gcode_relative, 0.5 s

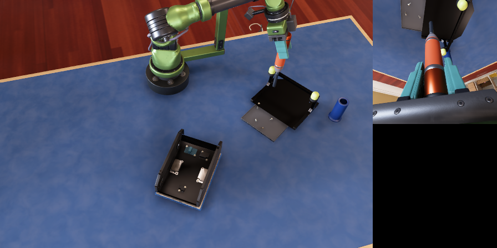R 240 327 297, 22 30 -93, -82 57 -1, 35. Camera 962 -178 1086, -55 15 -82, 26 97 0

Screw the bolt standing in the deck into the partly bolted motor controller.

G91 G1 X-26.8 Y-56.1 Z-77.2 A-0.6 B0.5 C-0.9 S0.0
